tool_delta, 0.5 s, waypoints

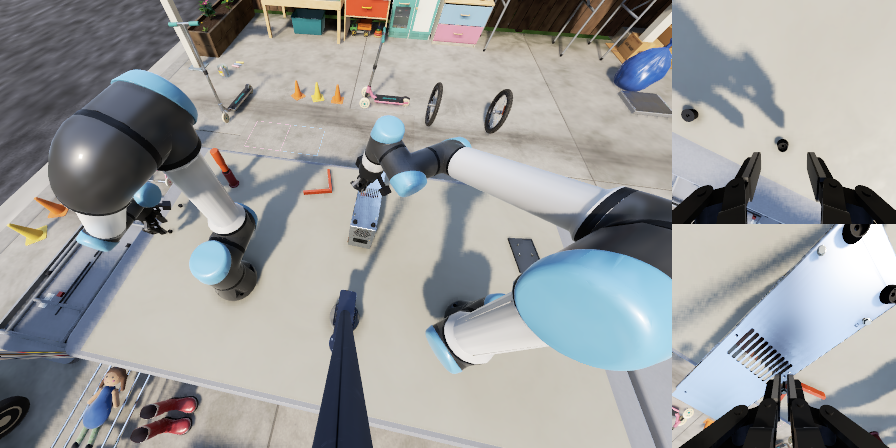R 97 639 510, -11 98 16, -82 0 -57, 6. L -697 784 432, 0 100 0, 34 0 -94, 50. Camera 846, 0 87 49, 100 0 0

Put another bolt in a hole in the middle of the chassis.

R503501508500500500499
